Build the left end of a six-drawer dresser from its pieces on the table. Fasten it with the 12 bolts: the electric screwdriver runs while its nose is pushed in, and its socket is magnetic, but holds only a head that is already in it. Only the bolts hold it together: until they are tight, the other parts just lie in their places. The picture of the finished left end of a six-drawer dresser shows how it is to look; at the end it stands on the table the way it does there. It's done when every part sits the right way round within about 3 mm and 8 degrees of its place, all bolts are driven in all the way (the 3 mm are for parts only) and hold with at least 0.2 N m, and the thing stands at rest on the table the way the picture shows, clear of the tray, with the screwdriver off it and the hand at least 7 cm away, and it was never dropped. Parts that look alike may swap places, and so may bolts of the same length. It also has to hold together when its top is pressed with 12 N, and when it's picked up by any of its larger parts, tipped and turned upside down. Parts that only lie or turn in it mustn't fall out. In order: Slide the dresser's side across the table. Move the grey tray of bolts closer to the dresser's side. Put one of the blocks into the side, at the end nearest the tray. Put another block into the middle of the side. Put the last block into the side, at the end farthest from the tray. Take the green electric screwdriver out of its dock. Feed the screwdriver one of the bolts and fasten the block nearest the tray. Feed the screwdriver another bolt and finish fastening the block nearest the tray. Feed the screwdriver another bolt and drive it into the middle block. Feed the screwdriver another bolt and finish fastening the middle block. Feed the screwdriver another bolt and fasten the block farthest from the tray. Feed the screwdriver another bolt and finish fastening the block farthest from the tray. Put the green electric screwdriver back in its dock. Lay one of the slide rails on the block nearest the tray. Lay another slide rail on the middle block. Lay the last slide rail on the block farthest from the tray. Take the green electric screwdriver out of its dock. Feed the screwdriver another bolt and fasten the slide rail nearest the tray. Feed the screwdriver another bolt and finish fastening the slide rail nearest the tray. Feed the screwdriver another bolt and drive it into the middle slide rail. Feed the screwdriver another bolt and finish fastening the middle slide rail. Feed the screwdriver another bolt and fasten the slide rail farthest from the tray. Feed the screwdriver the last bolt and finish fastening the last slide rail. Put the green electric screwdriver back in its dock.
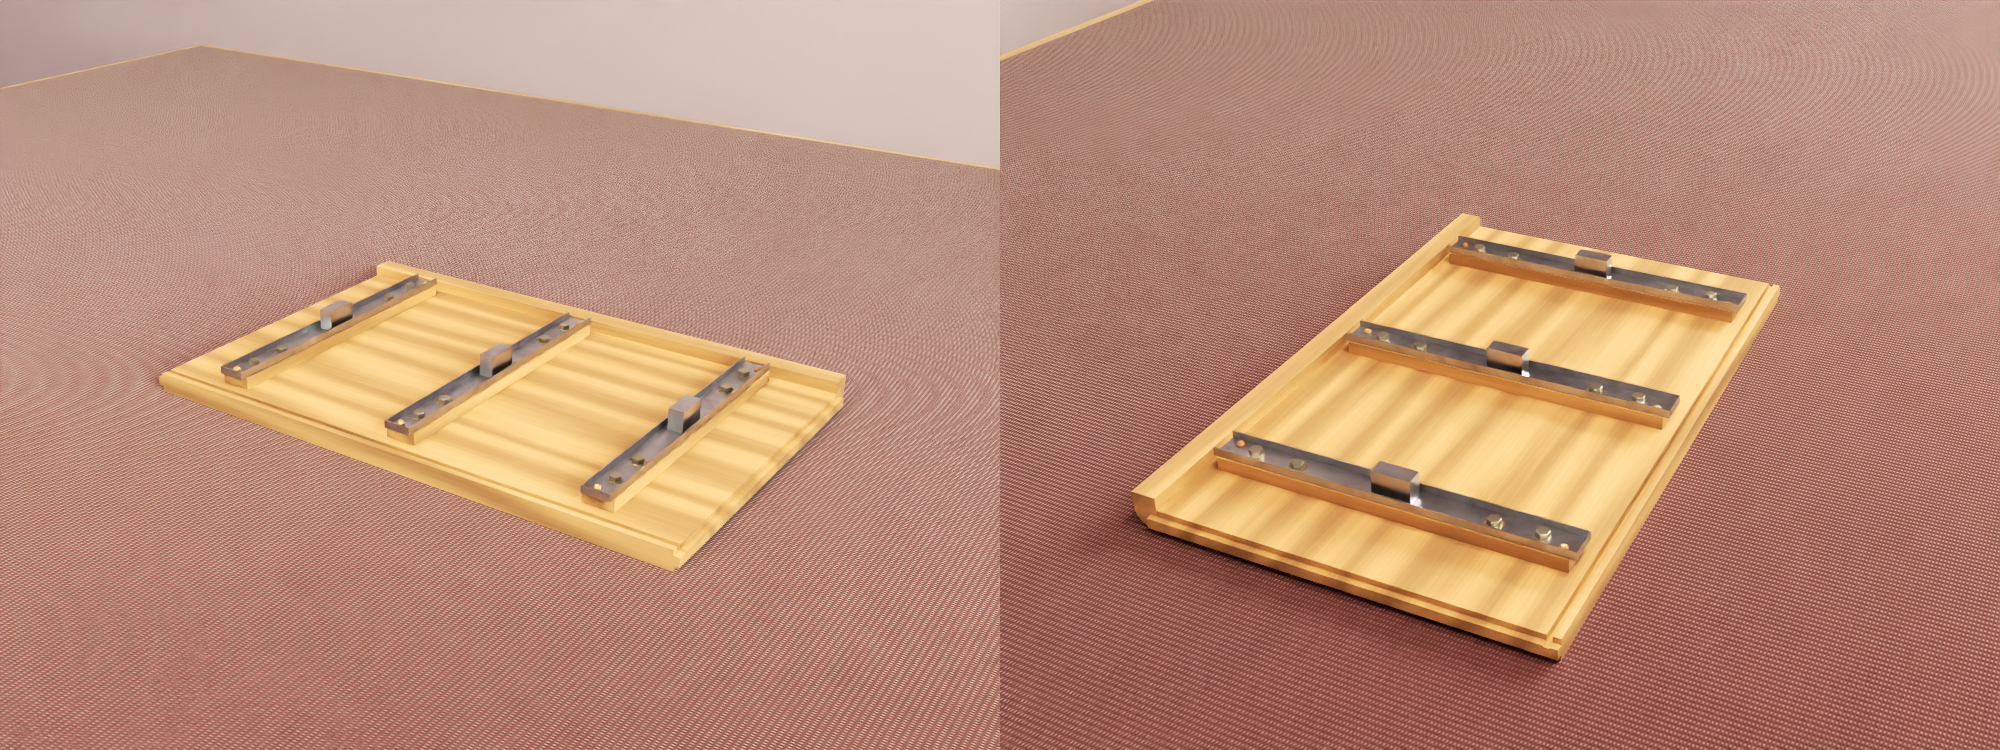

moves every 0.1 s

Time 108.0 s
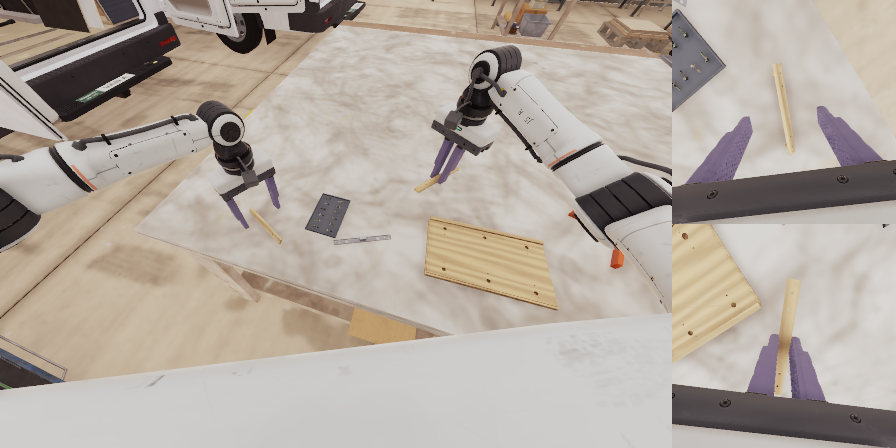C555 R572615363499600500445499583015e598564294 L450629341499600500425499434078e400551285

L509530484500499499460
L507525489500499499462
L503519494
L501513497
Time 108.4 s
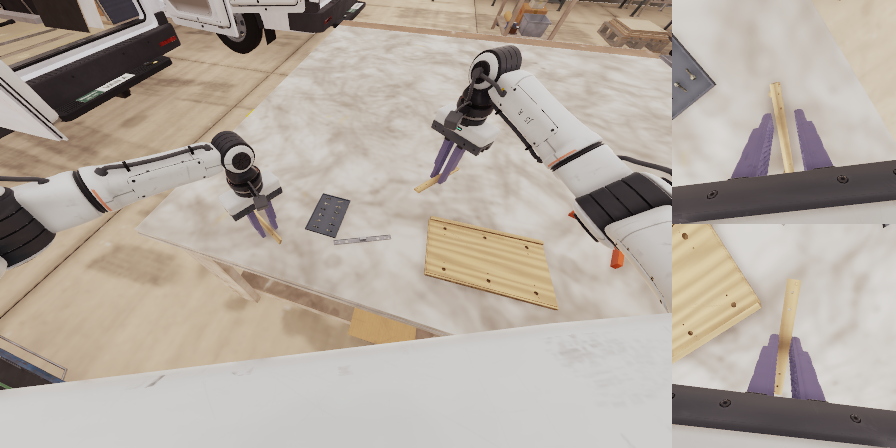C555 R572615363499600500445499583015e598564294 L453639336499600499426499433030e400557283

L500511499
L500508501
L501505500
L501503500
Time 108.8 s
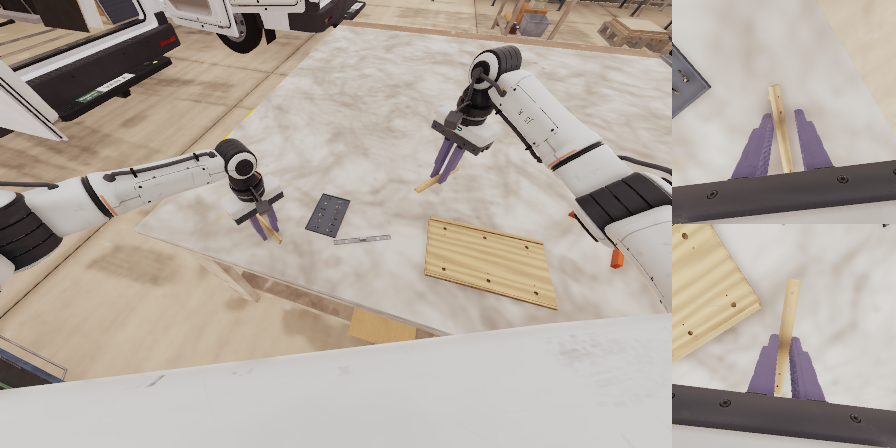C555 R572615363499600500445499583015e598564294 L453642336499600500426499433030e401558283

L500501500
hold
L500499500500500500470
hold
L500500500
hold
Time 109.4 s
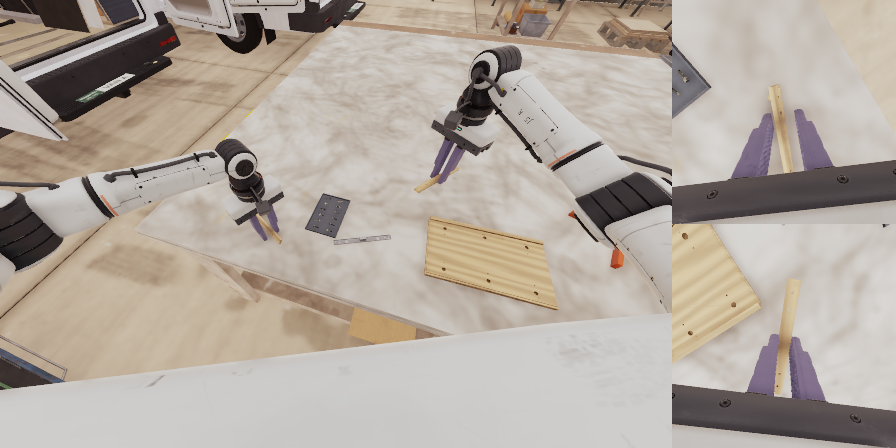C555 R572615363499600500445499583015e598564294 L453642337499600500426499433030e401558283

hold
hold
hold
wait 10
R501501498500499500500 L500499500
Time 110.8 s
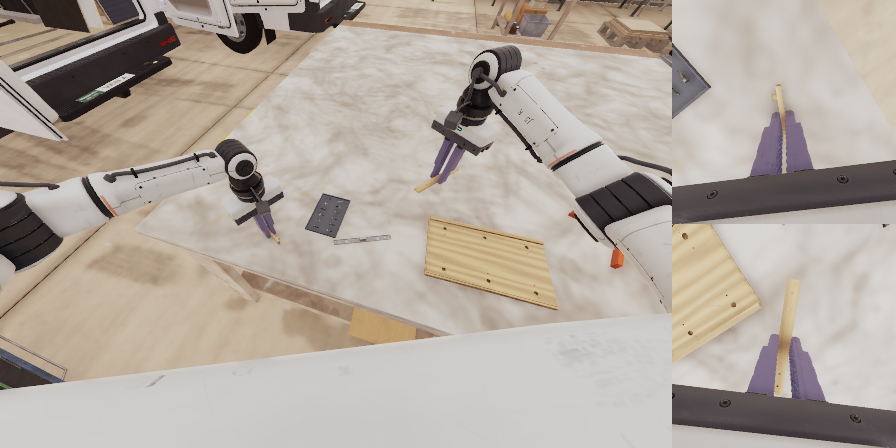C555 R572615363499600500445499583015e598564294 L453642337499600500426499433006e401558283

R503502493500497500500 L500498500
R506503486500494500500 L500495500
R509505478500490500500 L501491500
R512506470499486500500 L501485500e499490502
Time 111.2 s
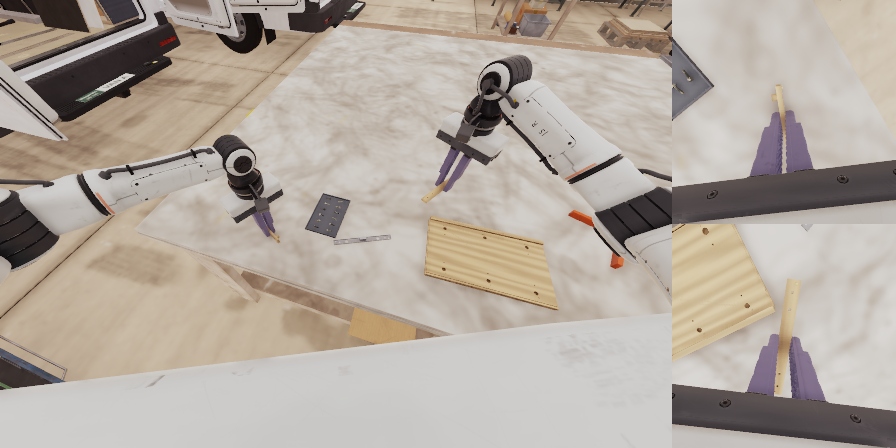C555 R575617355499600501435499576015e604565289 L453639336499600500426499433006e400558283

R514507463499484500500 L500481500
R516508459499482500500 L500480501
R516510457499481501500 L500481500
R516510458499481501500e529496465 L500485501
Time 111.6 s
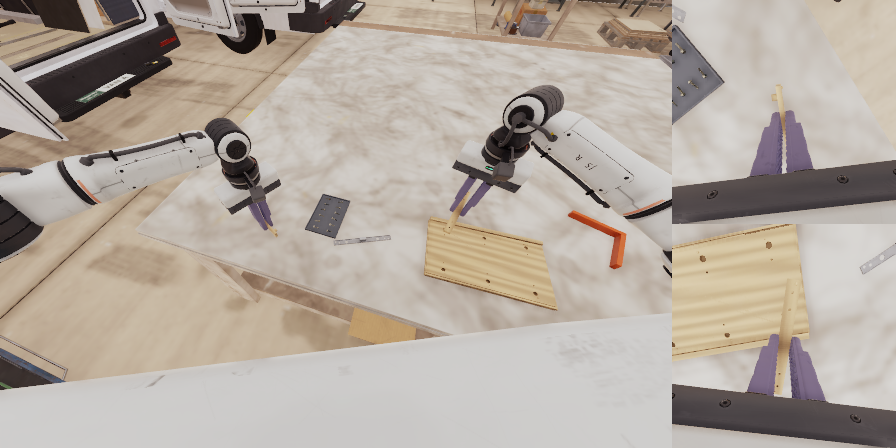C555 R581621337499600501416499555015e618565275 L453631337499600500426499433006e399553283

R515511460499482500500 L499490500
R514510464499484500500 L500494500
R512507469499486500500
R509505477499490500500
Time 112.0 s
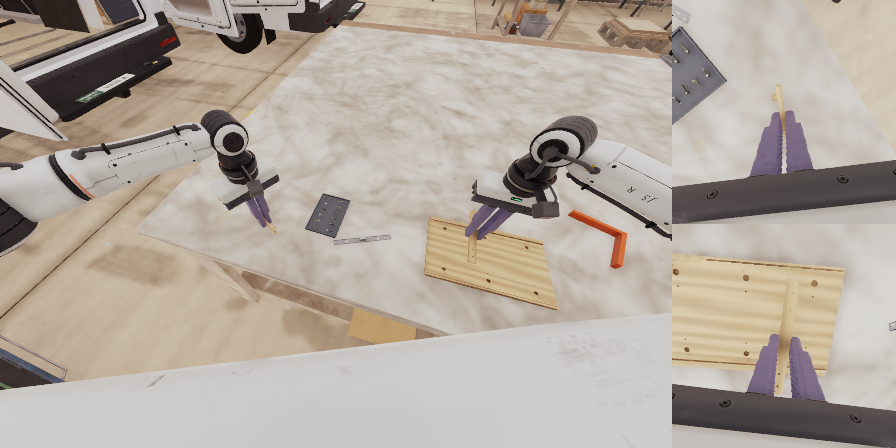C555 R587624322500600500406500534015e629559260 L453629337499600500426499433006e399552283

R506503485499493500500
R503501492
hold
hold
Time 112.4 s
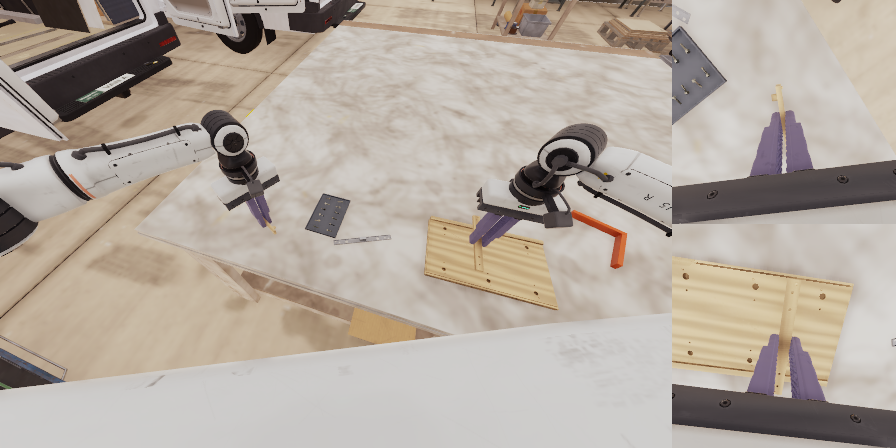C555 R588625319500600499404500529015e631556257 L453629337499600500426499433006e399552283

R500500501500500500500
hold
hold
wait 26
R496502501
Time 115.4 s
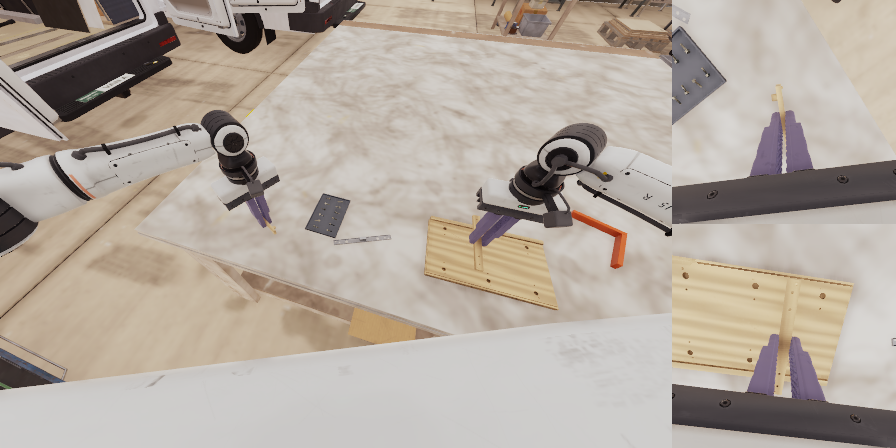C555 R588625319500600499404500529015e631557257 L453629337499600500426499433006e399552283

R491505503
R485510505
R479514507
R478516507500499500500
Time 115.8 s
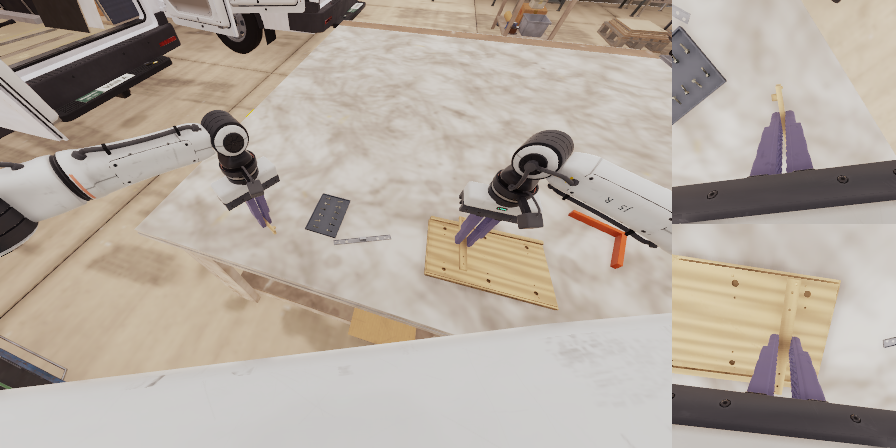C555 R580630322500600499404500529015e627562261 L453629337499600500426499433006e399552283

R480517507
R487516504
R493513502
R497509501
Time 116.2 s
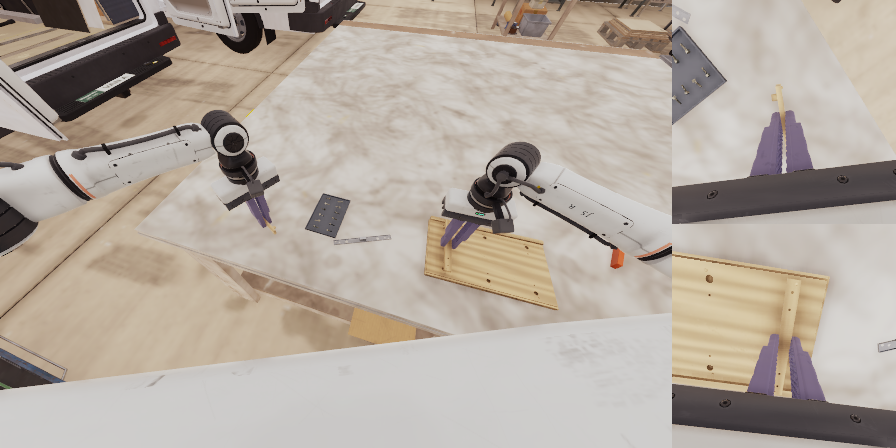C555 R575636323500600499404500529015e623568265 L453629337499600500426499433006e399552283

R499505500
R500502500
hold
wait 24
R500501500
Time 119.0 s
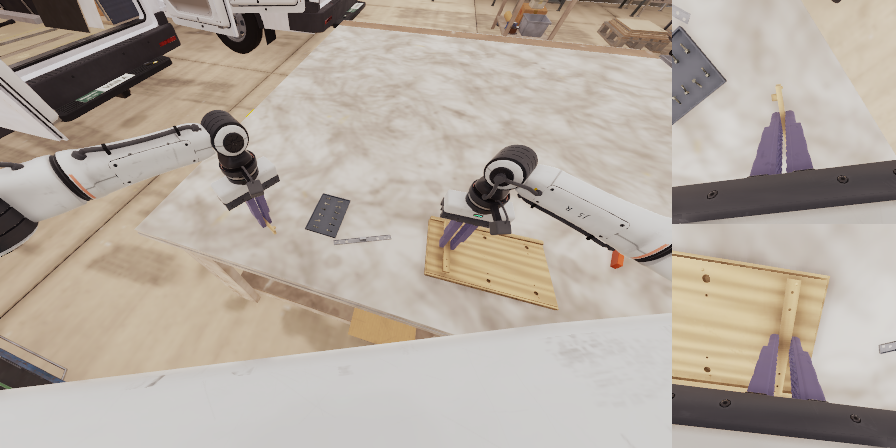C555 R575637323499600499404500529015e623569265 L453629337499600500426499433006e399552283

R500503500
R500505499
R501504500
hold
